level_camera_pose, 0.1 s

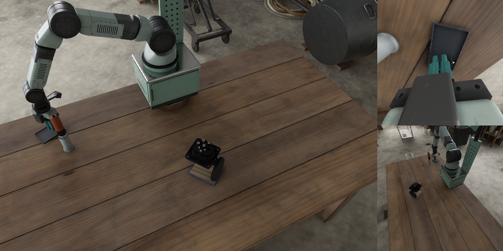R -596 1077 872, 0 100 0, -94 0 35, 8. Camera 1113, 1 77 64, 100 -2 0
R351769468500600500406500535008

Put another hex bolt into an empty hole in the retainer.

R353758468500600498407500537000
